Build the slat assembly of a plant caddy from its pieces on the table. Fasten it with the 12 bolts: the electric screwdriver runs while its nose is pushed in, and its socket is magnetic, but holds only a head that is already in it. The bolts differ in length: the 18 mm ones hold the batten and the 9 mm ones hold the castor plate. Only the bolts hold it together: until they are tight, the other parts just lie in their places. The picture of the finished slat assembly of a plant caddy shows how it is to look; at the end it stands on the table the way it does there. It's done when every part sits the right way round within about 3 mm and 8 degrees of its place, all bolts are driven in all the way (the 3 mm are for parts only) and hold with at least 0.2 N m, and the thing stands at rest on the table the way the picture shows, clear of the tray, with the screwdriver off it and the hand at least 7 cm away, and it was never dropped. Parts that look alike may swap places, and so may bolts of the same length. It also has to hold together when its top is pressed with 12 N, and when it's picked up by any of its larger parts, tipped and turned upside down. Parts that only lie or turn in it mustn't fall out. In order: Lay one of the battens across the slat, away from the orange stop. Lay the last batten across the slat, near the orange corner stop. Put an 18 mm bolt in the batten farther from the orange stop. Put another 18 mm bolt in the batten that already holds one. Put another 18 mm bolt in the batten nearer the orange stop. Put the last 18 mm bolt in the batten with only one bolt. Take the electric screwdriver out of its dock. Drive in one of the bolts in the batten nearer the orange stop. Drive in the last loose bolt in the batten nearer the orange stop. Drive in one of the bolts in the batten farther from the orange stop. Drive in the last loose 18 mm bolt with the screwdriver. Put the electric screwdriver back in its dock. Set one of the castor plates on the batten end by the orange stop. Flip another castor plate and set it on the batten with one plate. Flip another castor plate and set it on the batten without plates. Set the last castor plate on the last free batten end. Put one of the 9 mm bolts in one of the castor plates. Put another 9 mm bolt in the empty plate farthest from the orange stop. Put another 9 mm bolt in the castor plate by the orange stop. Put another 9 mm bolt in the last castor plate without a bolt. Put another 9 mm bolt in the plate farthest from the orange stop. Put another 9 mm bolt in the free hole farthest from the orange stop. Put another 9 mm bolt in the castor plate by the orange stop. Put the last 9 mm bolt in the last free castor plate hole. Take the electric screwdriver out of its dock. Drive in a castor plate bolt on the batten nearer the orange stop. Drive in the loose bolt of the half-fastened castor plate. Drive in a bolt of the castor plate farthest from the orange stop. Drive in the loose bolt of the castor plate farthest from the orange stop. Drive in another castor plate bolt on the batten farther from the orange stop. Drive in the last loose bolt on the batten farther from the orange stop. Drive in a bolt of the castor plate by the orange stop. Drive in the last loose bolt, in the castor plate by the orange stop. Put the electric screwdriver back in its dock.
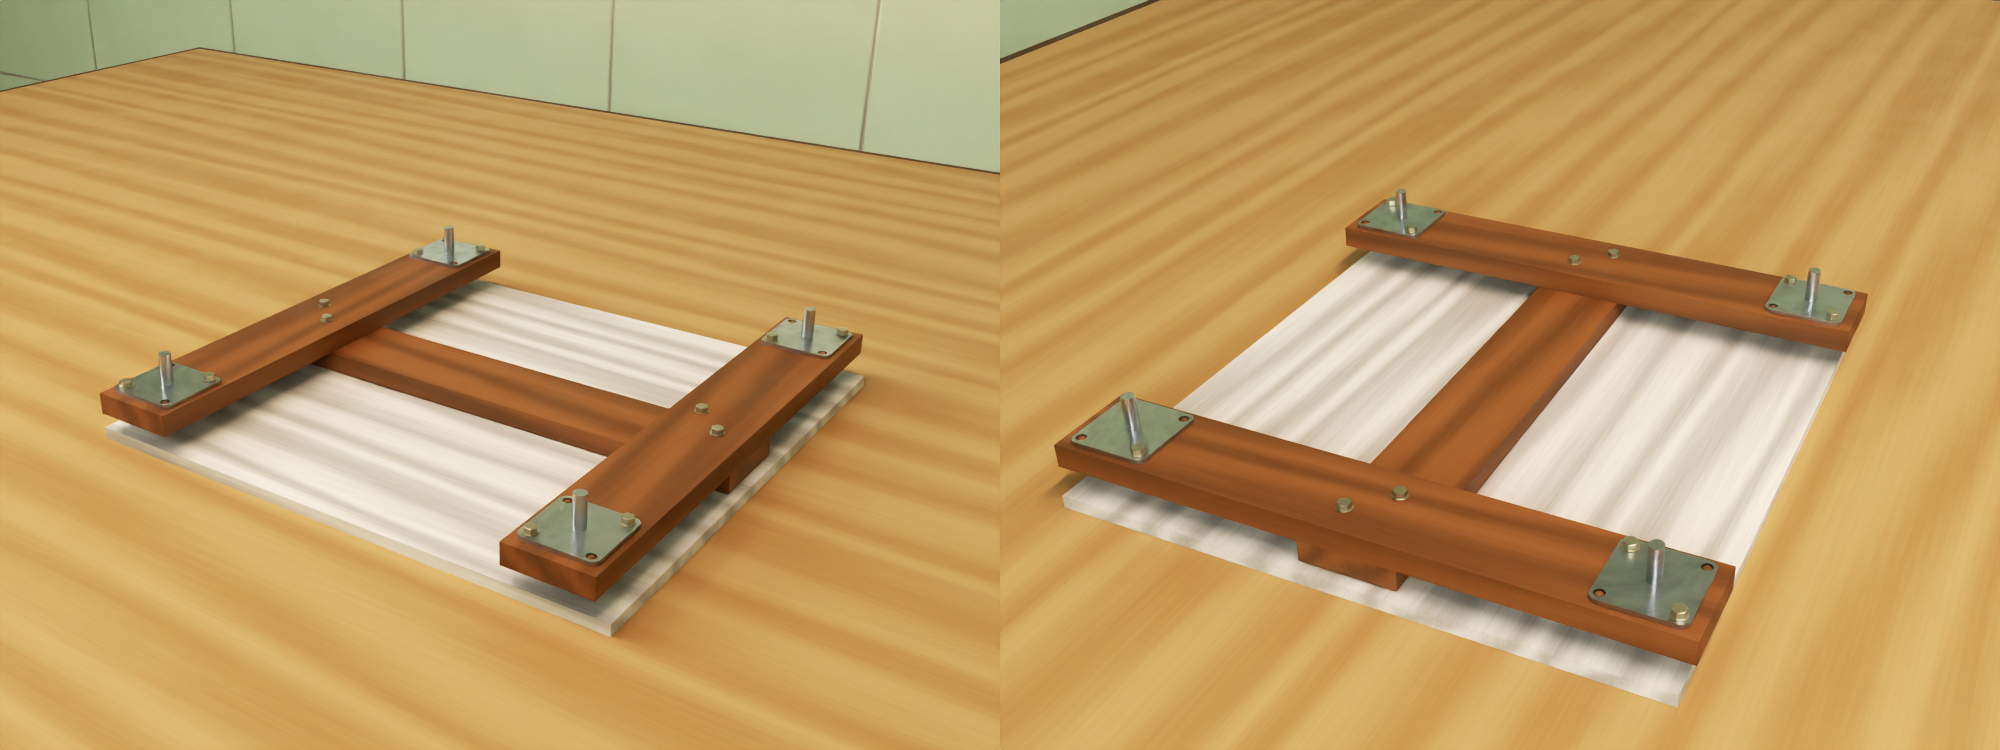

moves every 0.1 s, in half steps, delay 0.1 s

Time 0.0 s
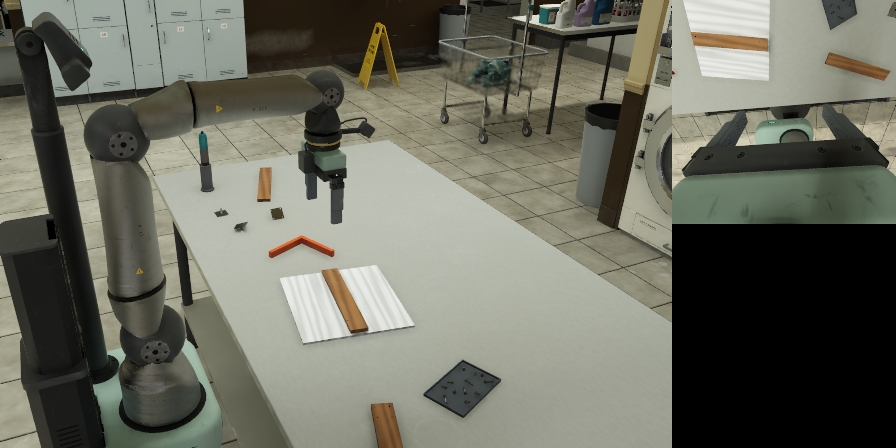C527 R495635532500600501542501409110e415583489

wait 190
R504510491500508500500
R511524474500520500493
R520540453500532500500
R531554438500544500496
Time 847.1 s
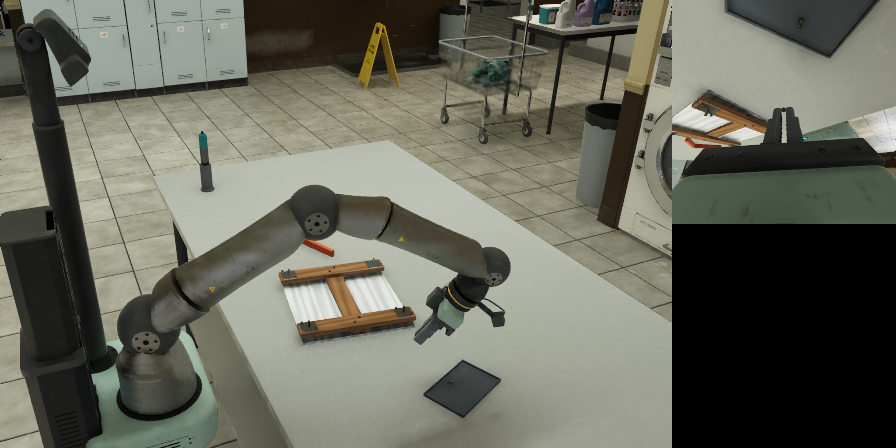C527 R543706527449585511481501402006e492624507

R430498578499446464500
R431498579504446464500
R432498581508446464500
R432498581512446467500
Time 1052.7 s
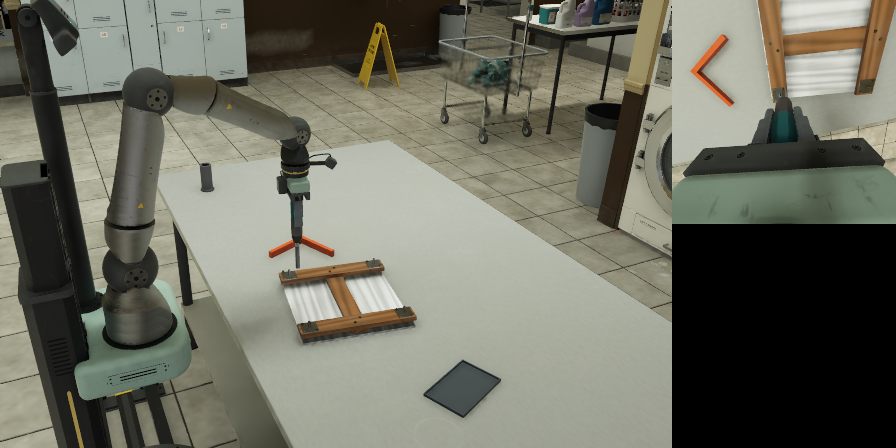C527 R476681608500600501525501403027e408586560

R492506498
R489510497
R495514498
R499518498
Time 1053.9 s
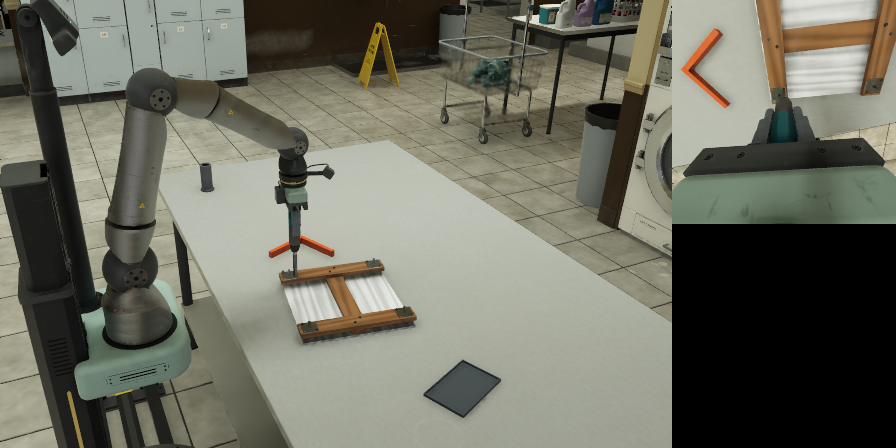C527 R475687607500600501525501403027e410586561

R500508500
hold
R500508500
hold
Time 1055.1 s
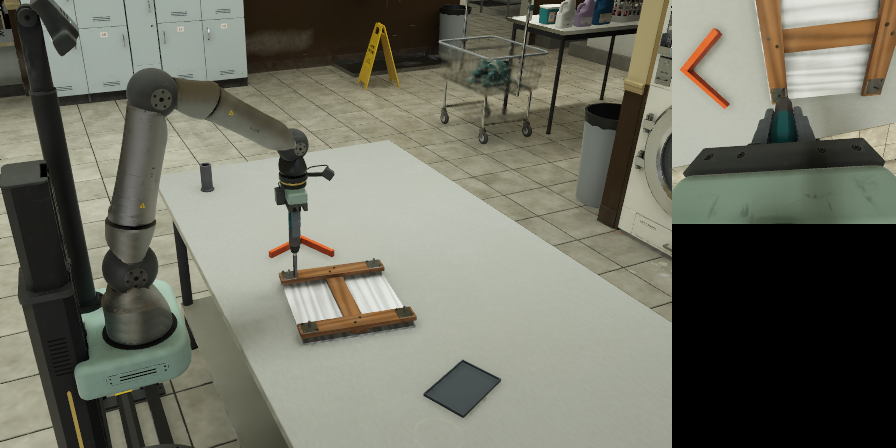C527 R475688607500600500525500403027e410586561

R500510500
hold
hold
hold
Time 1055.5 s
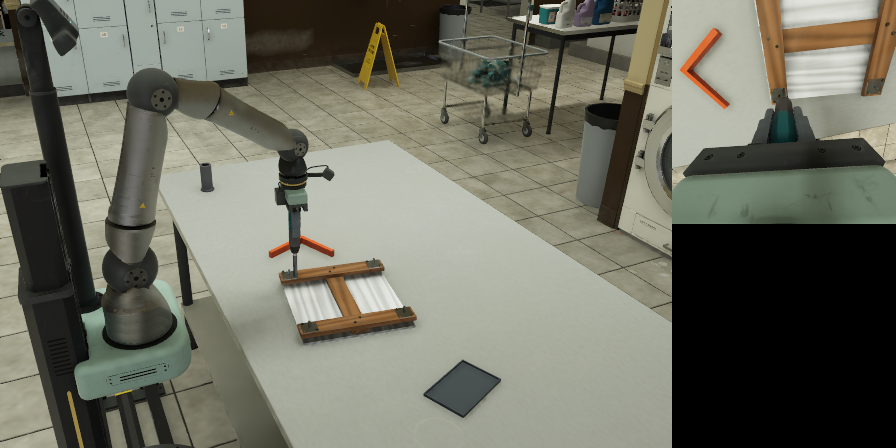C527 R475688607500600500525500403027e410586561

hold
hold
hold
R500510500
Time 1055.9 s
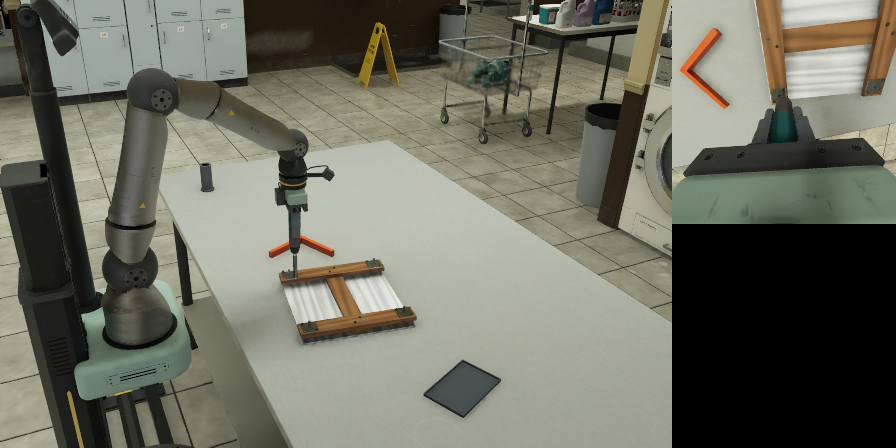C527 R475688607500600500526500403027e410586561

hold
hold
hold
hold
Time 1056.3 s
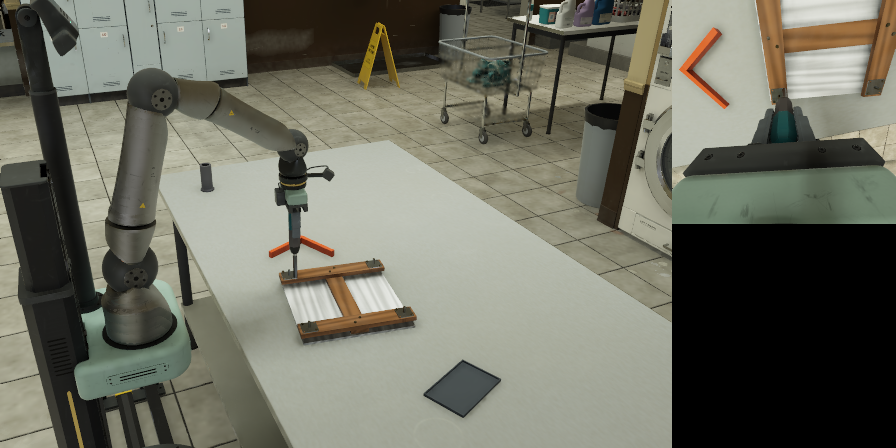C527 R475688607500600500526500403027e410586561

hold
hold
hold
hold
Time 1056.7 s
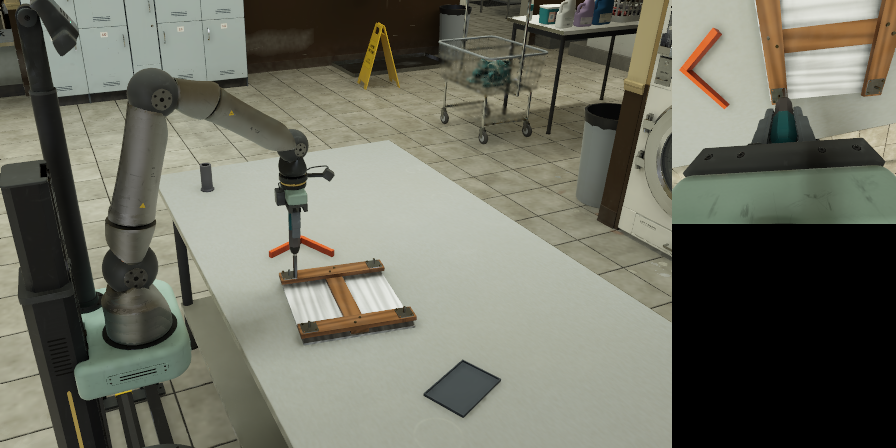C527 R475688607500600500526500403027e410586561

hold
hold
hold
hold
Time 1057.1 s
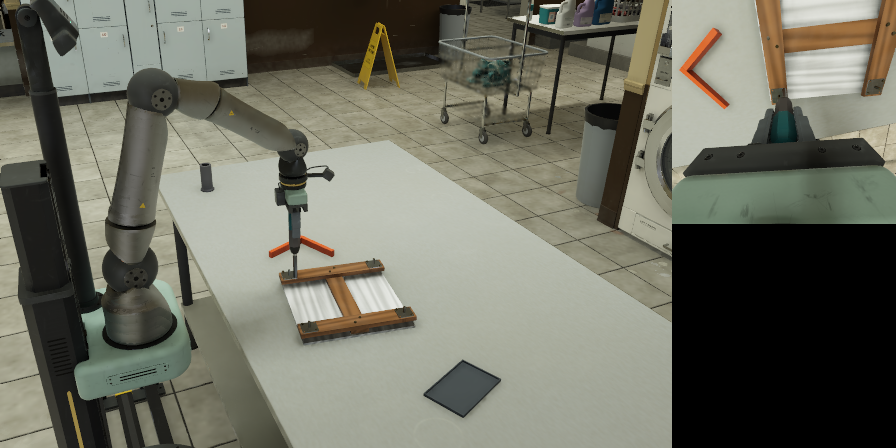C527 R475688607500600500526500403027e410586561

hold
hold
hold
hold
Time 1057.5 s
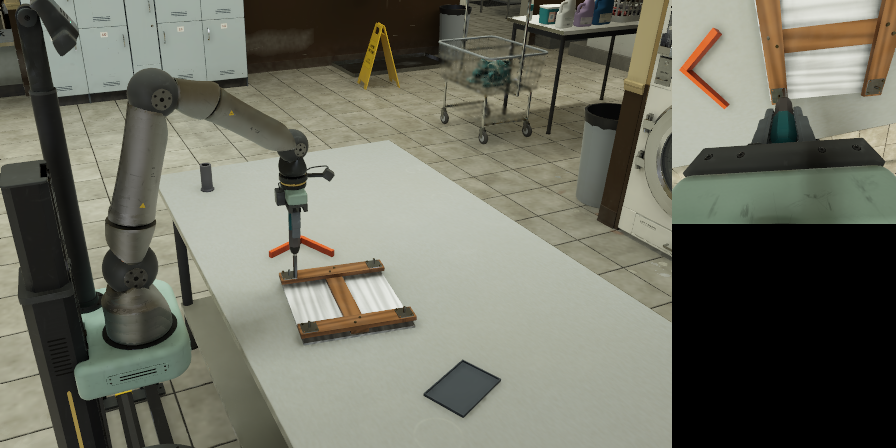C527 R475688607500600500526500403027e410586561

hold
hold
hold
hold
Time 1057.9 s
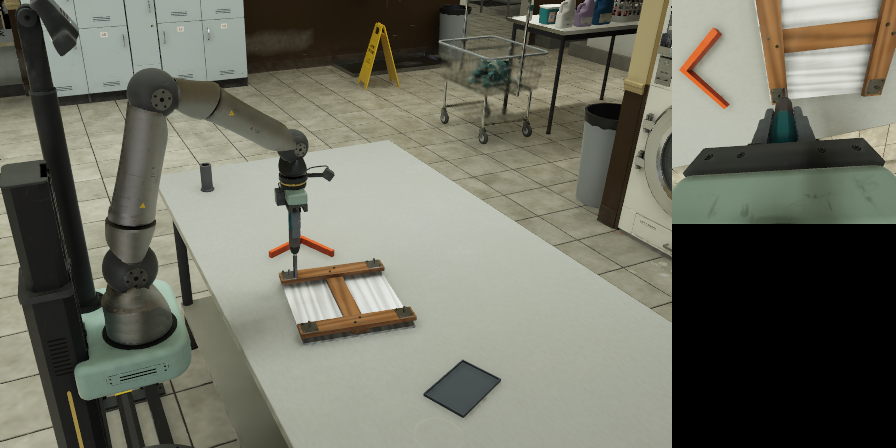C527 R475688607500600500526500403027e410586561

hold
hold
hold
hold
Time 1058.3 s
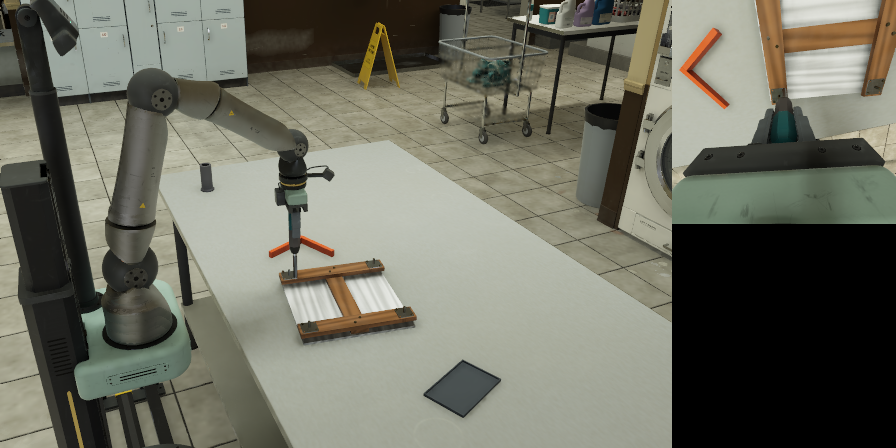C527 R475688607500600500526500403027e410586561

hold
hold
hold
hold
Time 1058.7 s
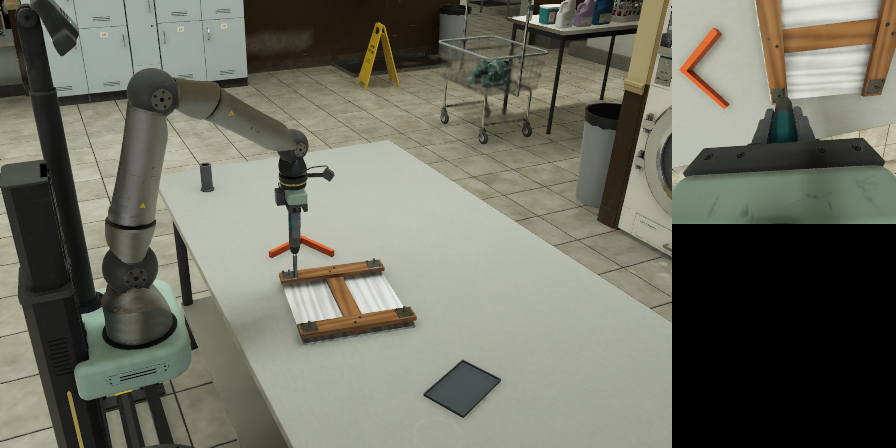C527 R475688607500600500526500403027e410586561

hold
hold
hold
hold
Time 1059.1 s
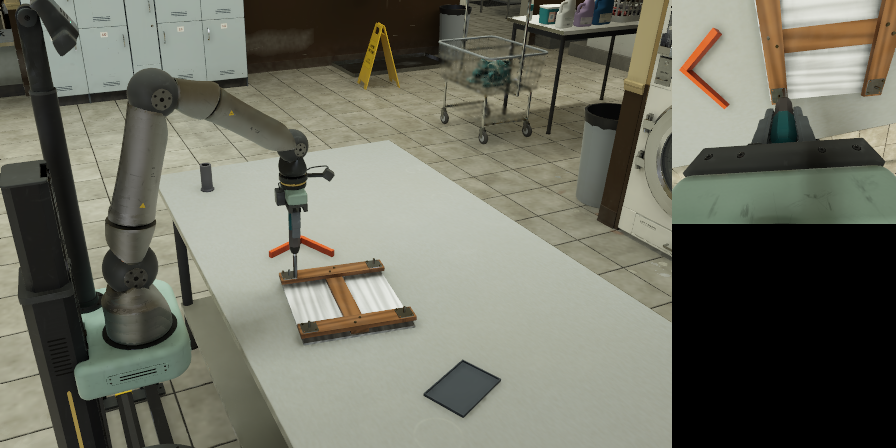C527 R475688607500600500526500403027e410586561

hold
hold
hold
hold
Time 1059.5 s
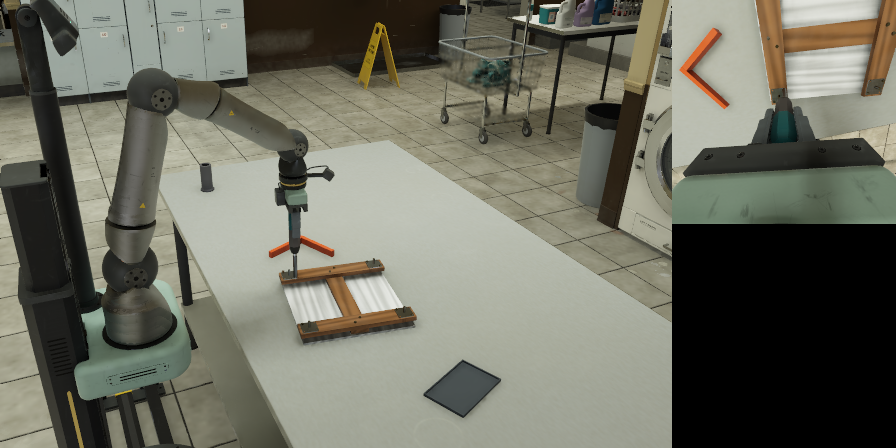C527 R475688607500600500525500403027e410586561

hold
hold
hold
hold
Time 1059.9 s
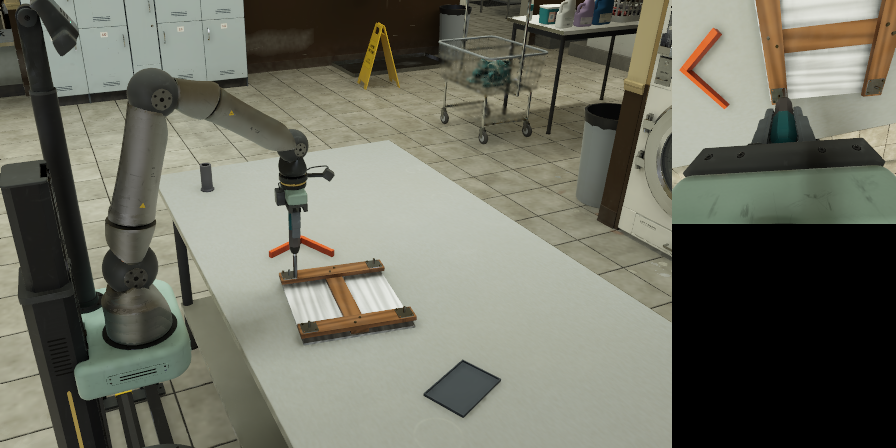C527 R475688607500600500525500403027e410586561

hold
hold
hold
hold
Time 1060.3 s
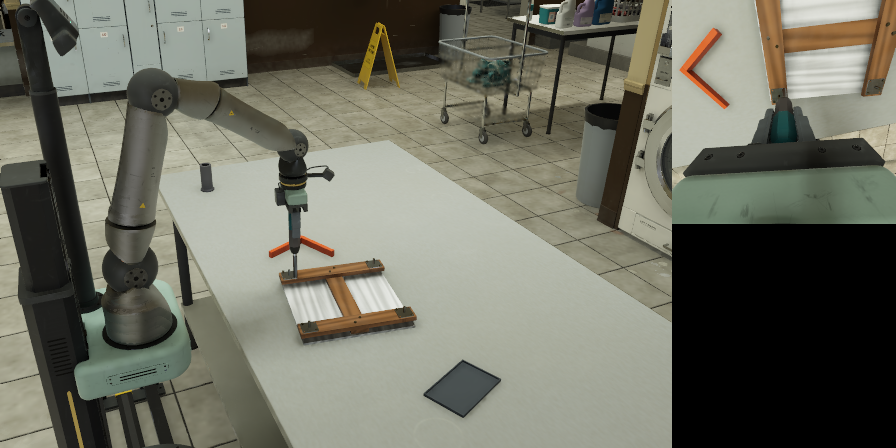C527 R475688607500600500525500403027e410586561

hold
hold
hold
hold
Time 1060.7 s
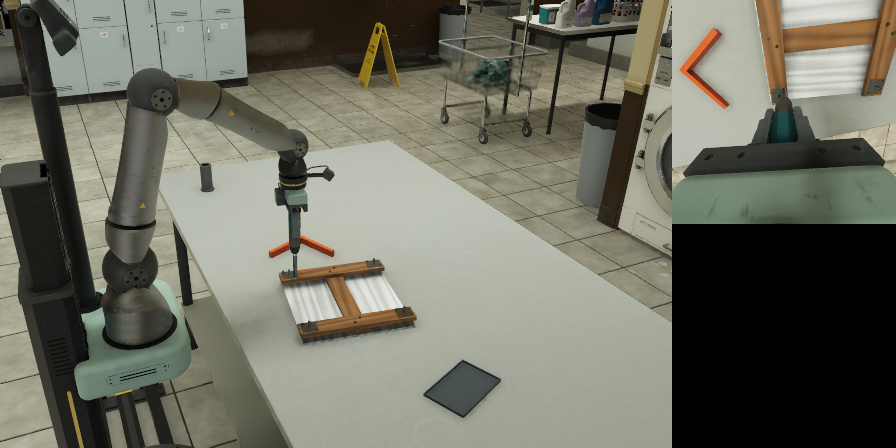C527 R475688607500600500525500403027e410586561

hold
hold
hold
hold
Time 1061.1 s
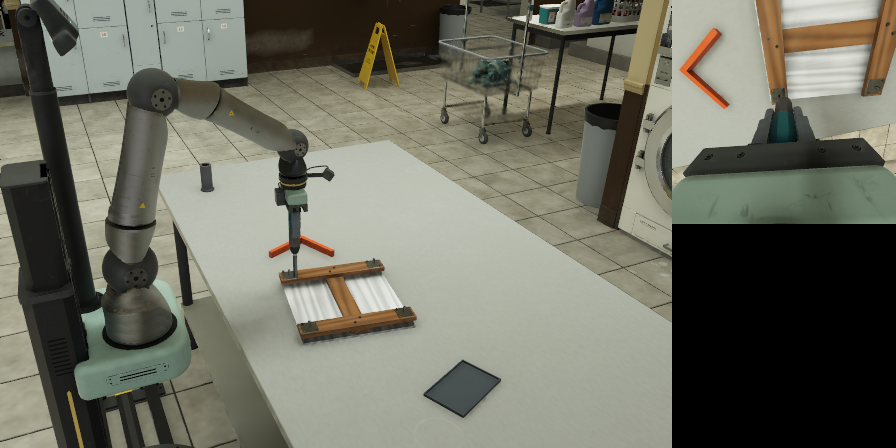C527 R475688607500600500525500403027e410586561

hold
hold
hold
R500508500
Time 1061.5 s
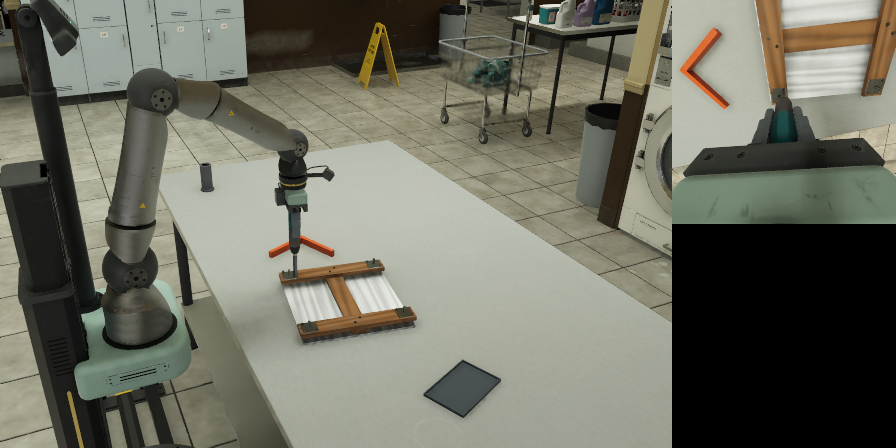C527 R475688607500600500525500403027e410586561

R499506503
R498502505496500497500
R495500516486500496500
R493502524478500493500
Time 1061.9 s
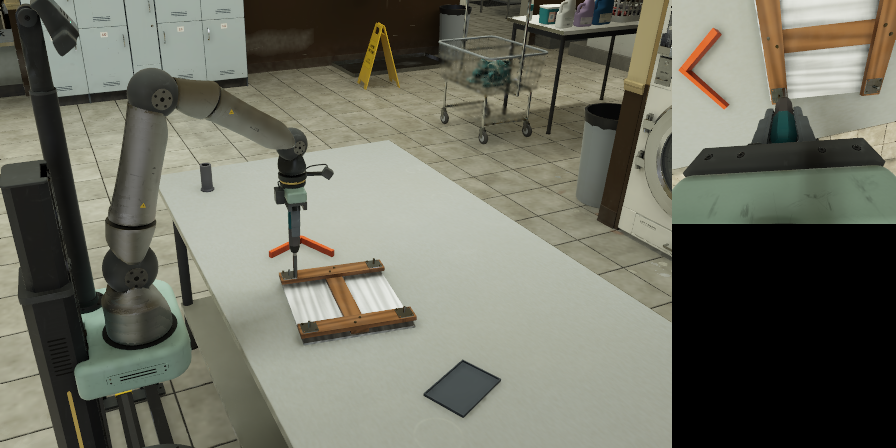C527 R474687609502600495525495403027e411586563

R492506532474500493500
R492508536471500493500
R492512536471500493500
R493512533473500492500
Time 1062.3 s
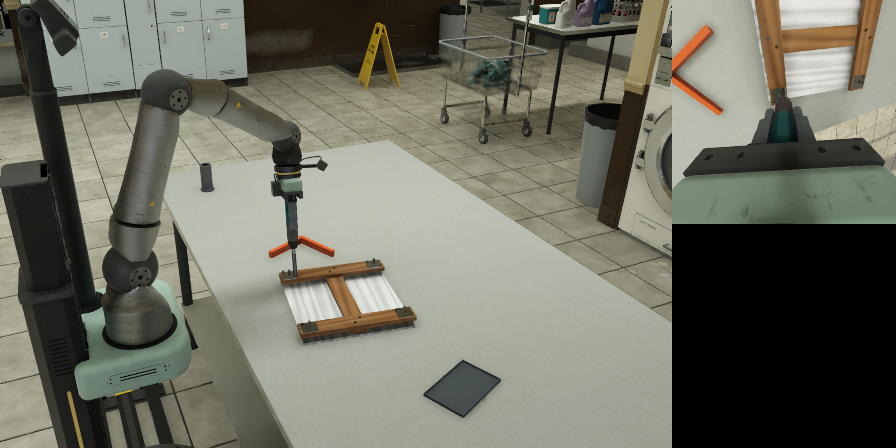C527 R473688616507597475525474407027e414589570

R494510523481500494500
R497508515489500497500
R498502508
R498496505500500500500
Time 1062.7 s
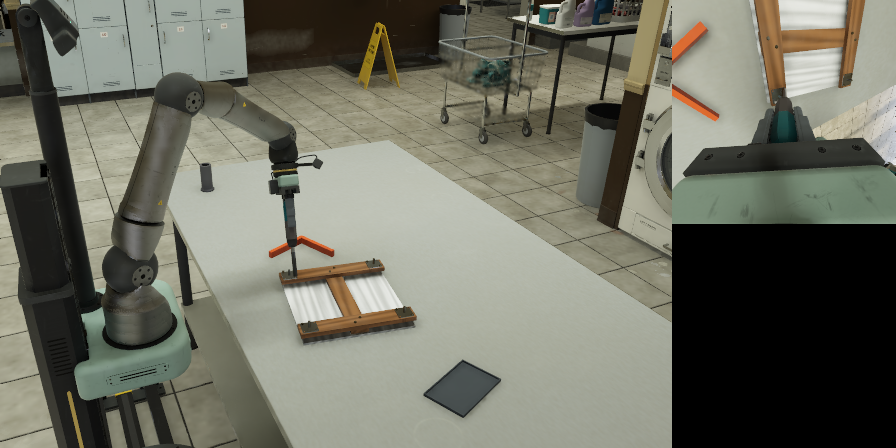C527 R471690620510592461523460411027e418593579

R498478505503500501500
R497458504504500500500
R496454497510500502500
R493462490518500504500
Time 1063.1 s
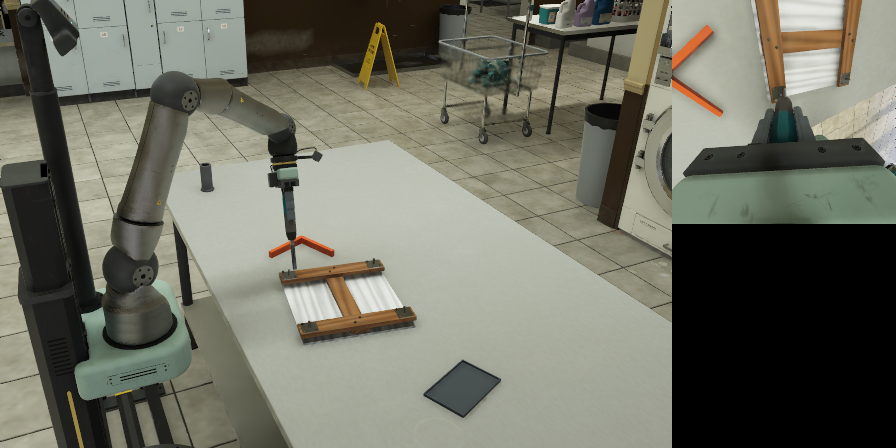C527 R471683621510593466524464410027e416591576

R492474481527500508500
R493482474531500511500
R494492472532502510500
R493498474532502508500
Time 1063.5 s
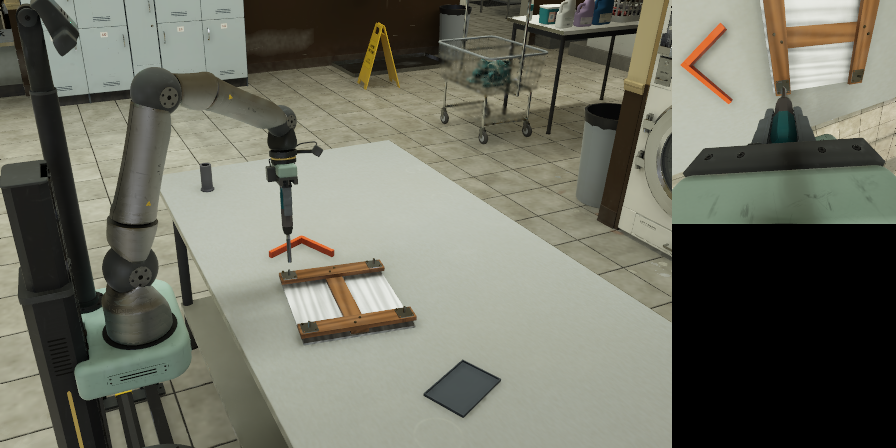C527 R469679616503599488525488404027e408586564

R494504480523500506500
R496510488515500503500
R497506495508500502500
R498500496
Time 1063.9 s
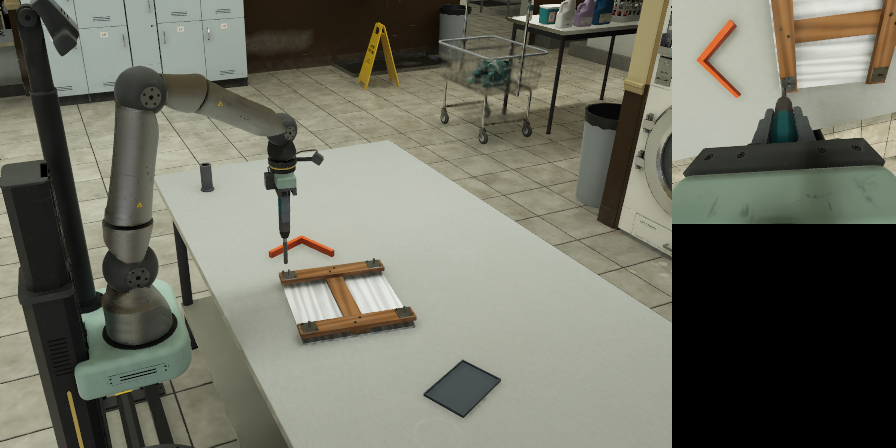C527 R468680613500600501525501403027e405585560

hold
hold
hold
hold
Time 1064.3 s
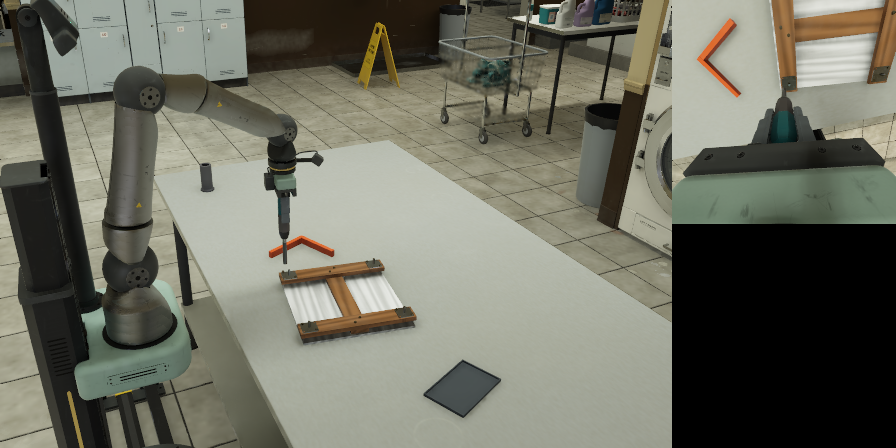C527 R468680613499600501525501403027e404585560

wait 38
R498500501
R493504499
R487510498
R490514498
R497518499
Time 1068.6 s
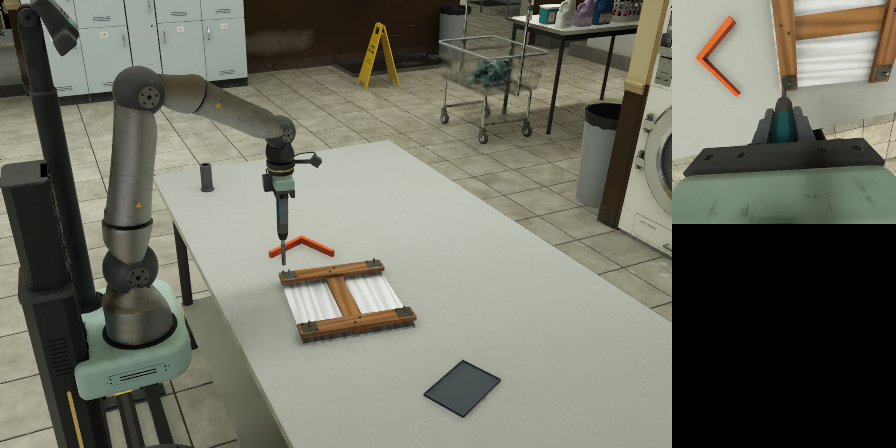C527 R466682612500600501525501403027e404585559

R500520500
R499518498
R500514500
R500512500
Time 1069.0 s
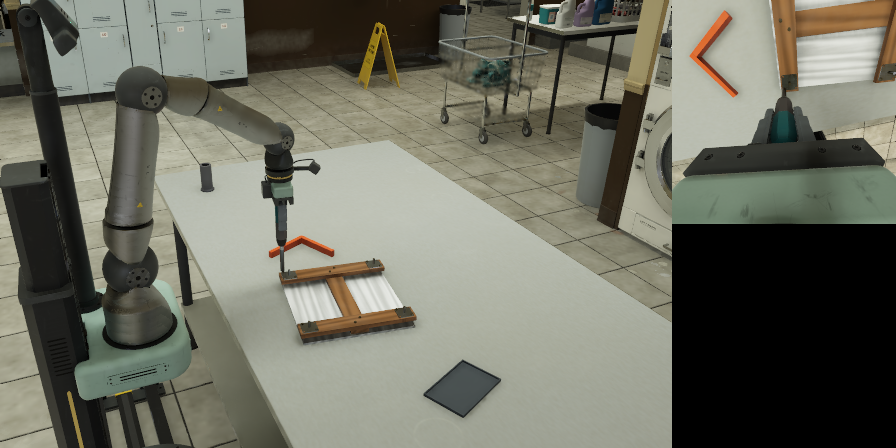C527 R466686612499600501525501403027e405585560

hold
hold
R498508501
R500508500
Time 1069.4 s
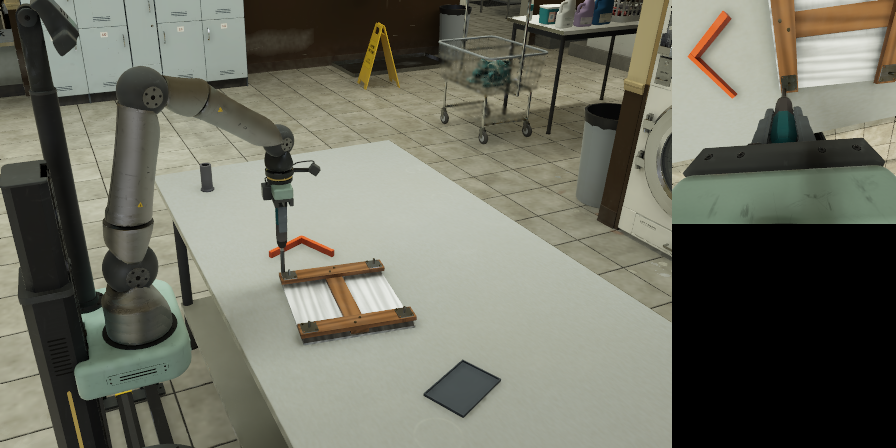C527 R466687612500600501525501403027e405585561

hold
R500508500
hold
hold
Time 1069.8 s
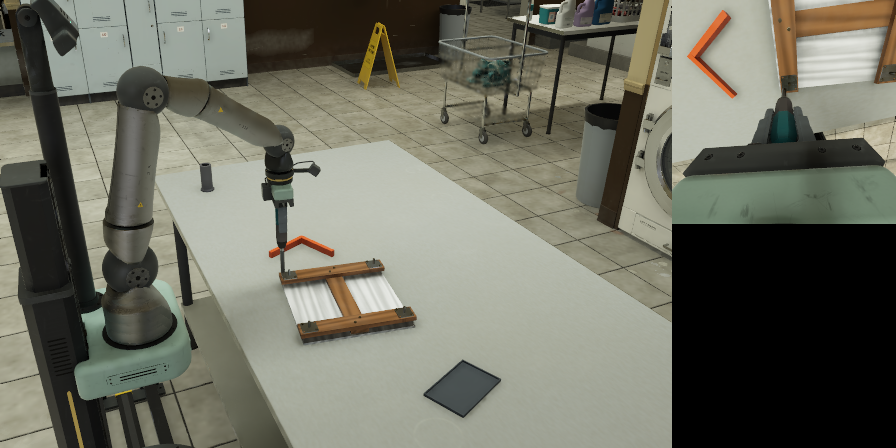C527 R466687612500600501525501403027e406585561

R500508500
hold
R500510500
hold
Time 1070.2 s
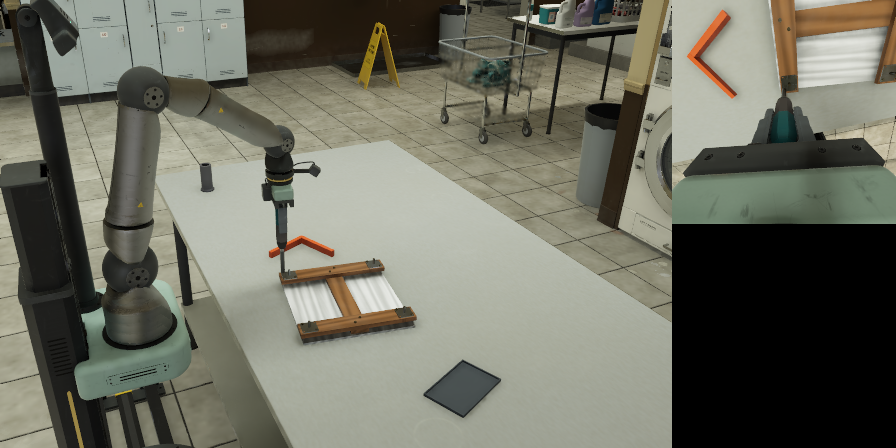C527 R466687612500600501525501403027e406585561

hold
hold
hold
hold
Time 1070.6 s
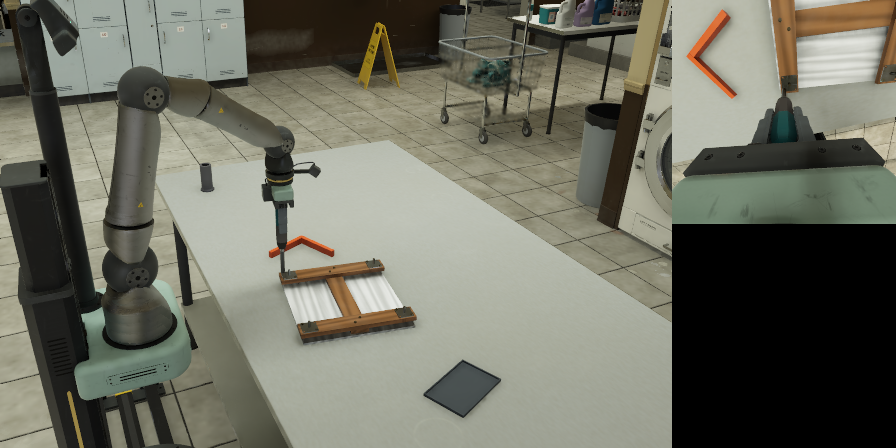C527 R466688612500600501525501403027e406585561

R498510501
hold
R500508500
R500508500
